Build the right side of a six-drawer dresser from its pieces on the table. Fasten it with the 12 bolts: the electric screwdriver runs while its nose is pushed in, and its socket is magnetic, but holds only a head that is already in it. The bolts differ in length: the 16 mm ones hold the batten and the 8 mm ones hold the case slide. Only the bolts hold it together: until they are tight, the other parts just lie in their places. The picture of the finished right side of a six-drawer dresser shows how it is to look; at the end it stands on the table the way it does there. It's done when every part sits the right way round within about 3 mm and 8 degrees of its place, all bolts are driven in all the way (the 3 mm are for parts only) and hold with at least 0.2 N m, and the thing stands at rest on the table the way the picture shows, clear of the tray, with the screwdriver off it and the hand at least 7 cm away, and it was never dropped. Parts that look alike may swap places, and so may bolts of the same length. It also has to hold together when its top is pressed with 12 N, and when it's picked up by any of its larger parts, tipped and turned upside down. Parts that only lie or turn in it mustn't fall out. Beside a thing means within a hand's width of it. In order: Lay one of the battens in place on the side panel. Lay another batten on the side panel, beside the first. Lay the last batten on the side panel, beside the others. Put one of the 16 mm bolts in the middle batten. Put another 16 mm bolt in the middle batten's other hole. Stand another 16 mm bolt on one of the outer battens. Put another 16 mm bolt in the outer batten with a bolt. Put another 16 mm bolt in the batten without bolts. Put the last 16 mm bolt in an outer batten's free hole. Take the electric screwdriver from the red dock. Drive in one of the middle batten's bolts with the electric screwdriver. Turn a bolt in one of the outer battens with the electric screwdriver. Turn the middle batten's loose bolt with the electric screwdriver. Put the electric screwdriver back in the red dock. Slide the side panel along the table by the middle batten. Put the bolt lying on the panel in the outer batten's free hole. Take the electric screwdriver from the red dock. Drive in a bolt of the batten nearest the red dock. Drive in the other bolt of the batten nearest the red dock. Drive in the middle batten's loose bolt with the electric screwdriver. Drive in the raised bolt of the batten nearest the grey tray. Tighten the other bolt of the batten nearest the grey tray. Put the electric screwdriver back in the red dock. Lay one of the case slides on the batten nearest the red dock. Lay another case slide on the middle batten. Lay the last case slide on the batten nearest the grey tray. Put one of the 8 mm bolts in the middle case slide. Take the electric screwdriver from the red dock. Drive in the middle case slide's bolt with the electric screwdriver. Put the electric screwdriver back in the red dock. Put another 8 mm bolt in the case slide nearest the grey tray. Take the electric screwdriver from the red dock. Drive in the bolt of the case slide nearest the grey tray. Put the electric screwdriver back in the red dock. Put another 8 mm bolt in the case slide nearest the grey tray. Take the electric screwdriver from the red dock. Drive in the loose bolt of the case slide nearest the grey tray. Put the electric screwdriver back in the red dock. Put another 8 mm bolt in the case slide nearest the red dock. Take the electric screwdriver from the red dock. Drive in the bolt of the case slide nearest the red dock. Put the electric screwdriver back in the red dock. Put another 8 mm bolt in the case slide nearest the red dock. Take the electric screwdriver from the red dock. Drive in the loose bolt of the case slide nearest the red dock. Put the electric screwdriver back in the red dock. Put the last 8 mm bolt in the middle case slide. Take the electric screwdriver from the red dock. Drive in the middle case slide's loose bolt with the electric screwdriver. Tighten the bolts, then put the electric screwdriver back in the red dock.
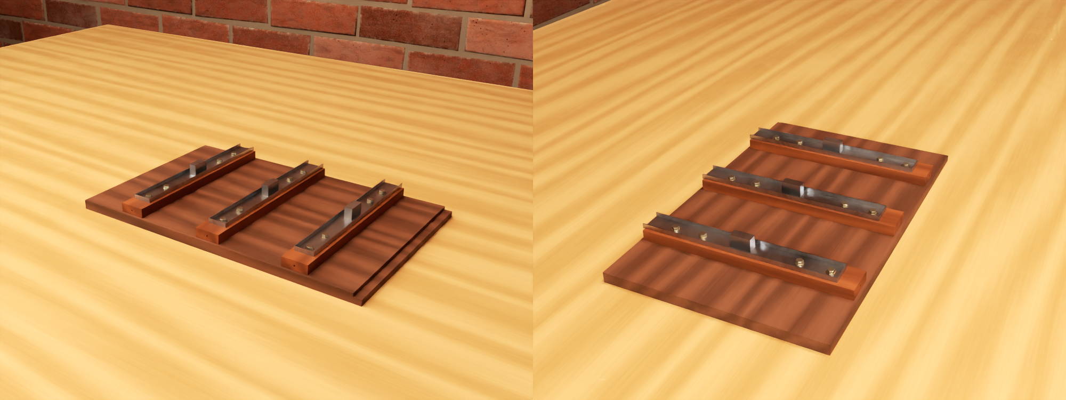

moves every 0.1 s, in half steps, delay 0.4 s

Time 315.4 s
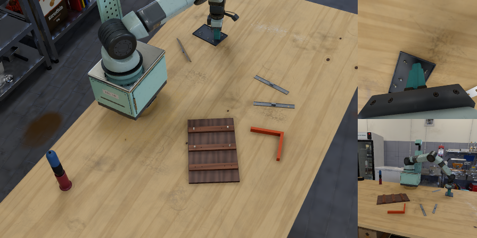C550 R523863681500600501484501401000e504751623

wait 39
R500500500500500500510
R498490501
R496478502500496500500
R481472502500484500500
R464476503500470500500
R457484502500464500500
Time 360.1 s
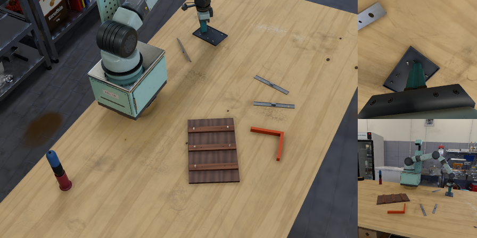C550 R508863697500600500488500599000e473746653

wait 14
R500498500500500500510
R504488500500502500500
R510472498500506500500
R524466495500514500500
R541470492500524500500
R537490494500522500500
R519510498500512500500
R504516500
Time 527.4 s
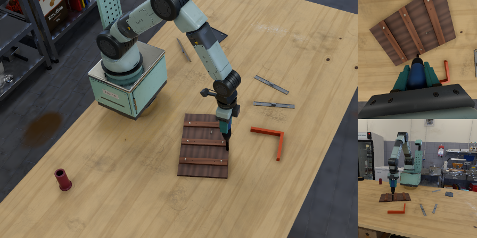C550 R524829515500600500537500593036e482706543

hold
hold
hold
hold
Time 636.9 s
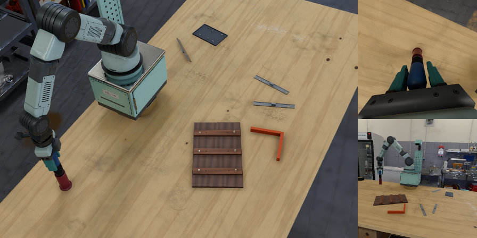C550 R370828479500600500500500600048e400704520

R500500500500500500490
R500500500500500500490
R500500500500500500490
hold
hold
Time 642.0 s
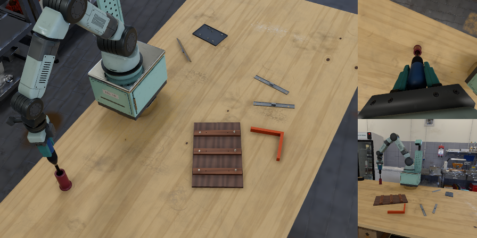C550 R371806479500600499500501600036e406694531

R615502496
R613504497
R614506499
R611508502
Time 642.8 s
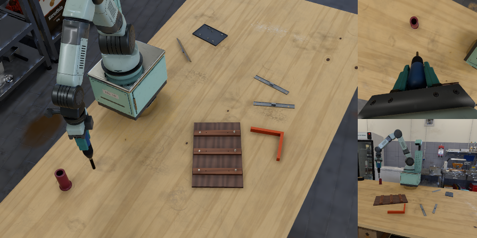C550 R408798477500600499500501600036e422688539

R612516508
R606516511
R608516515
R606516515
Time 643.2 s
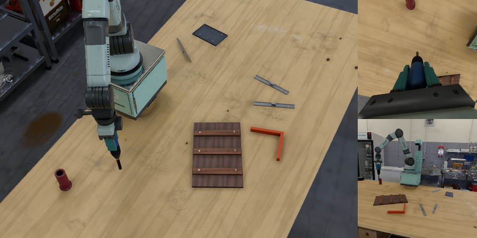C550 R431800478500600499500501600036e430687539

R609518518
R605522518
R605524518
R608526521
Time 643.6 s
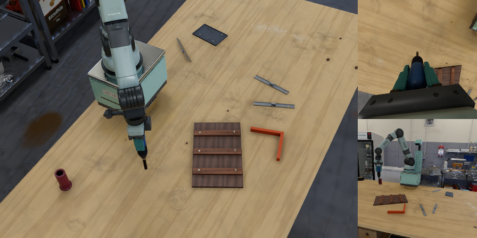C550 R453804480500600499500501600036e439689537

R602526521
R589524521
R575524519
R559522515
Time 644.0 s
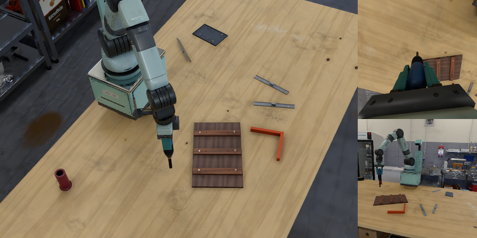C550 R475809483500600500500500600036e449693535

R539520509
R520518506
R508512503
hold
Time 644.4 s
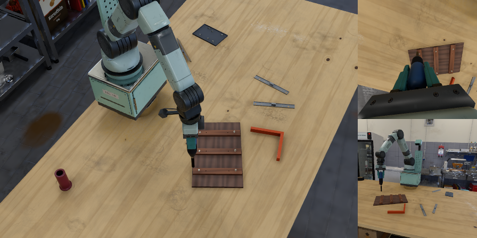C550 R494814487500600500500500600036e460698533

hold
hold
hold
hold
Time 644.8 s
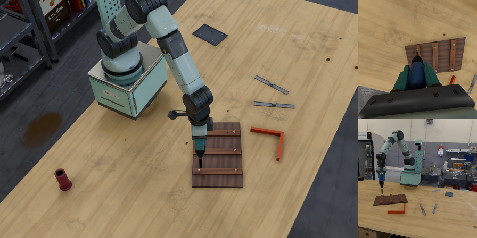C550 R500819489500600500500500600036e464701532

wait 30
R494502501
R489506501
R489508501
R492508502
R496506500
hold
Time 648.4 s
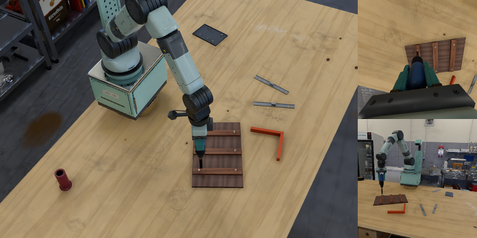C550 R500819489500600500500500600036e464701532

hold
hold
hold
hold
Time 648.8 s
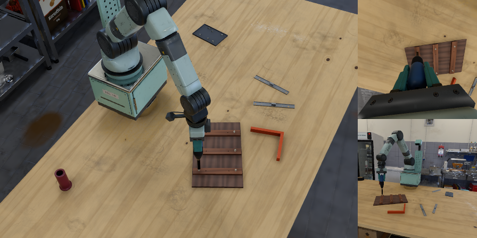C550 R498821489500600500500500600036e464701531

R500500500
R500504500
R500506500
R500508500
R500508500
R500508500
R500510500
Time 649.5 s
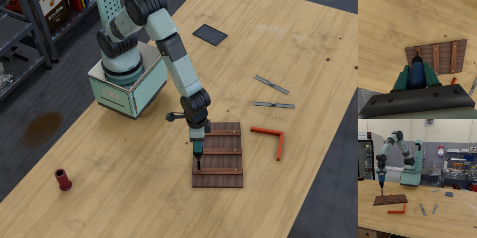C550 R498821489500600500500500600036e464701530

hold
R501504502
hold
R498506501
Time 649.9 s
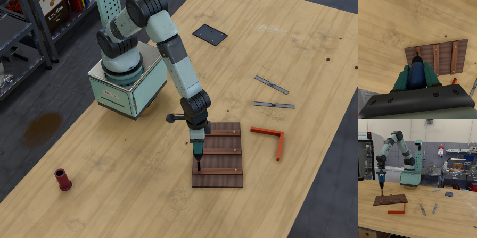C550 R498823489500600500500500600036e465702530

hold
R500506500
hold
hold
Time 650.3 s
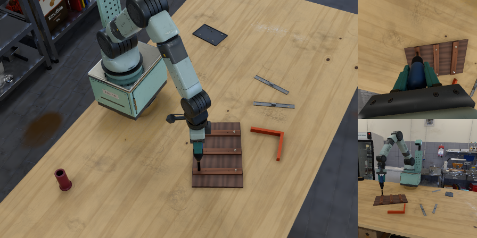C550 R498823489500600500500500600036e465702530

hold
R500506500
hold
hold
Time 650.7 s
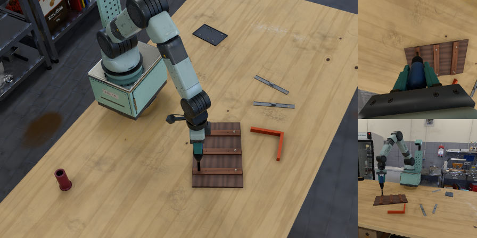C550 R498824489500600500500500600036e465703529

hold
hold
hold
hold
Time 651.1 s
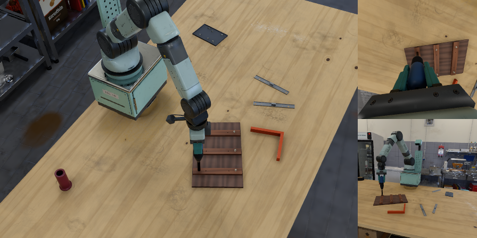C550 R498824489500600500500500600036e465703529

hold
R500506500
hold
R500506500
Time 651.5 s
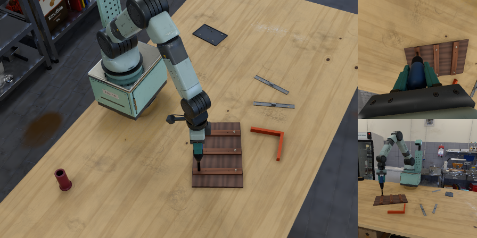C550 R498824489500600500500500600036e465703529

R500506500
hold
R500506500
hold
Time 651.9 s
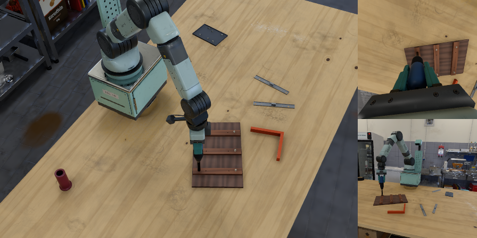C550 R498824489500600500500500600036e465703529

R500506500
hold
R500506500
hold
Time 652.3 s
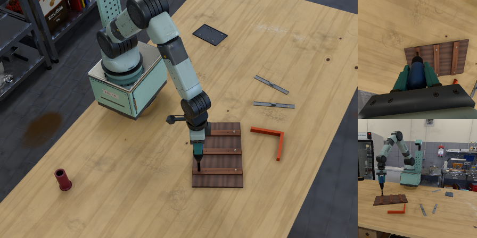C550 R498824489500600500500500600036e465703529

R500508500
hold
R500506500
hold
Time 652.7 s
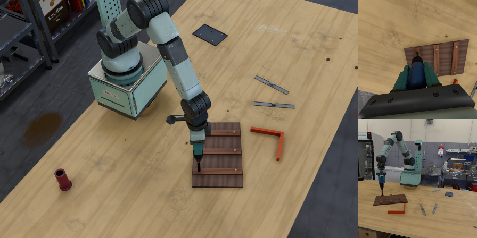C550 R498825489500600500500500600036e465703529

hold
R500506500
hold
hold
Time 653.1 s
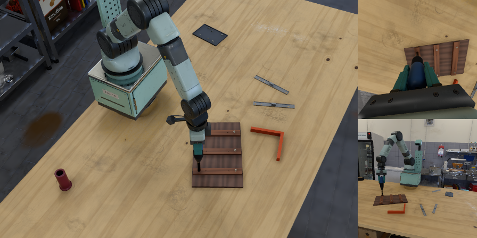C550 R498825489500600500500500600036e465703529

R500508500
hold
R500506500
hold
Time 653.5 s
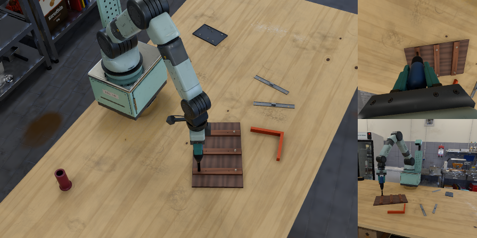C550 R498825489500600500500500600036e465703529

hold
hold
R500508500
hold
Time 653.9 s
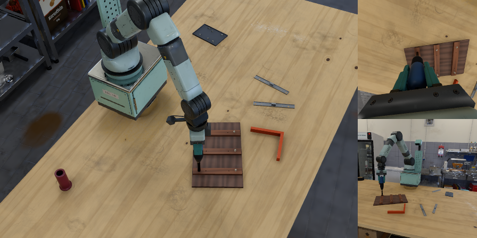C550 R498825489500600500500500600036e465703529

R500506500
hold
hold
hold
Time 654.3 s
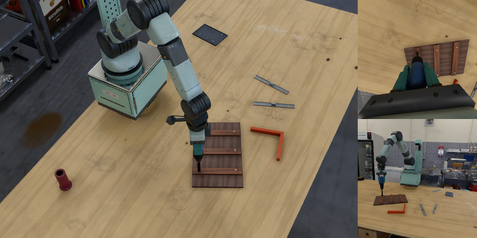C550 R498825489500600500500500600036e465703529

R500508500
hold
hold
hold
hold
hold
Re480504481
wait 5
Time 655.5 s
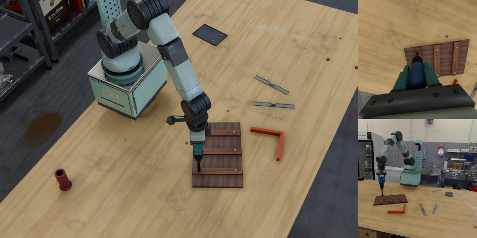C550 R498825489500600500500500600036e464703528

hold
hold
hold
hold
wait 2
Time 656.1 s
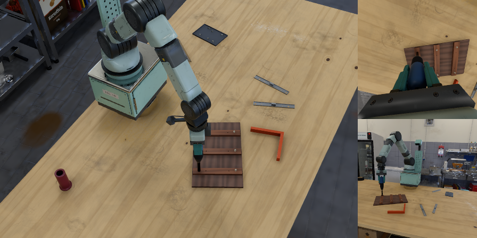C550 R498825489500600500500500600036e463704526

hold
hold
hold
hold
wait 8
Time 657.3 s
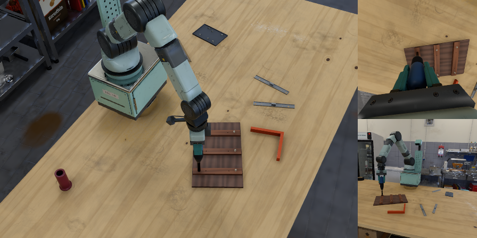C550 R498825489500600500500500600036e463704526

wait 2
R503504501
R504500500499500503500
R515500500501500511500
R523502498499500518500
R533506500501500526500
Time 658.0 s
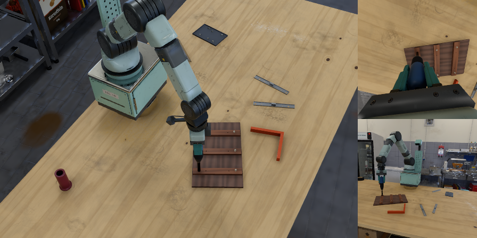C550 R498825489500600500500500600036e463704526

R537508499500500529500
R539510500500500529500
R538512500500500529500
R532514498500500524500
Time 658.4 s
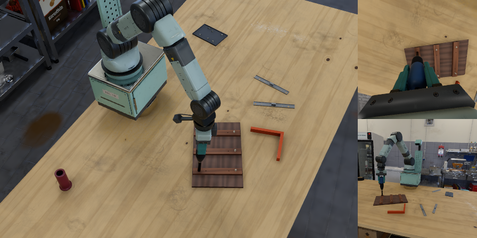C550 R502825488490599500500500600036e468705528

R528512498501500522500
R517506499501500513500
R509496500501500506500
R502486499500500500500
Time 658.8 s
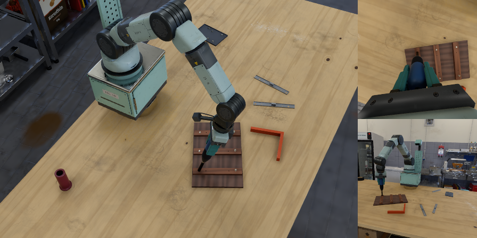C550 R510826488468595501501499600036e481715529

R498476501499500498500
R496470500499500494500
R498466501500500491500
R517466499499500483500
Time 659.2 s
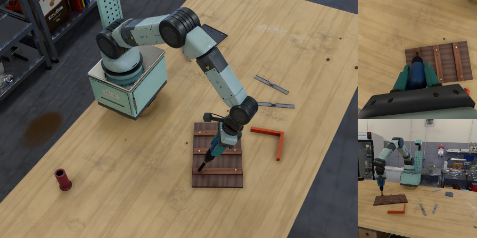C550 R513827488460592502501498600036e488722529

R546472499499500474500
R569478497499500470500
R580482497499500465500
R576488498498500466500
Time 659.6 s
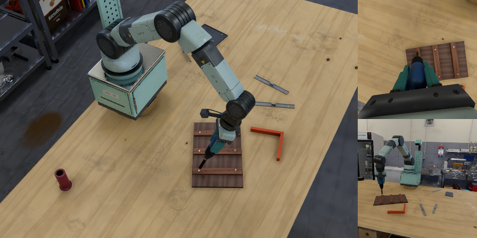C550 R512821488466594502501498600036e484717530

R568492500499500470500
R547500501499500478500
R523512498499500489500
R507514501
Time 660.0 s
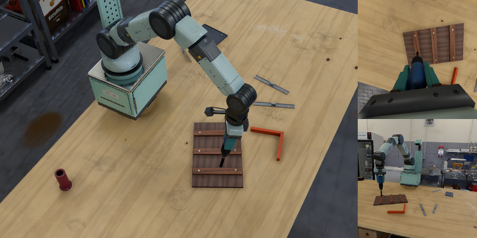C550 R526817487488599501501499600036e481714530

hold
R500498500
hold
hold
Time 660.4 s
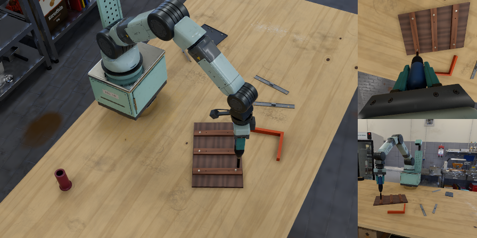C550 R534818487500600500500500600036e480714529

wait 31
R496500500
R491504500
R489508501
R491510500
R494508501
hold
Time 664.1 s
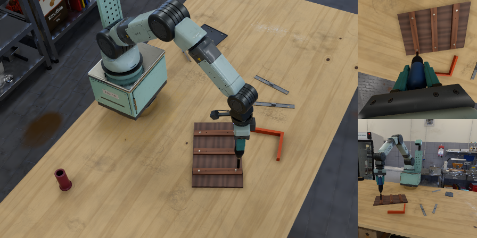C550 R534819487500600500500500600036e480715528

hold
hold
hold
hold
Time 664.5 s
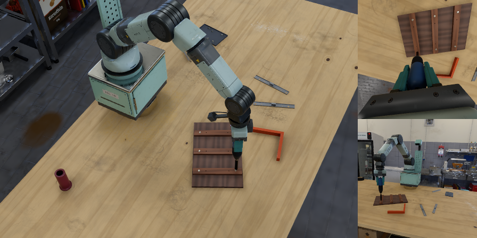C550 R532821487500600500500500600036e480715528

R500500500
R500504500
R500508500
R500508500
R500508500
R500510500
hold
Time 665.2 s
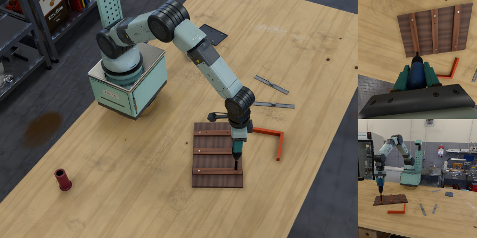C550 R532822487500600500500500600036e480715528

hold
R498506501499500498500
hold
R500506500
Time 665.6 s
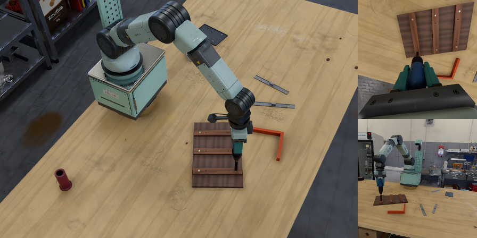C550 R532823487500600500500500600036e480716527

R500508500
hold
hold
hold
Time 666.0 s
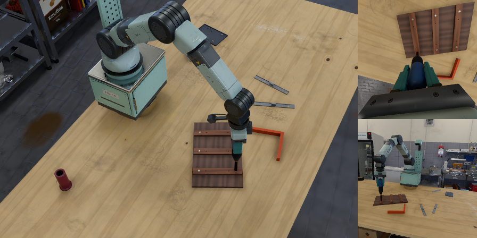C550 R532823487500600500500500600036e480716527

R500508500
hold
hold
hold
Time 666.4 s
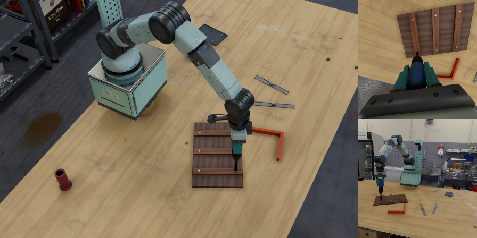C550 R532823487500600500500500600036e480716527

hold
hold
hold
hold
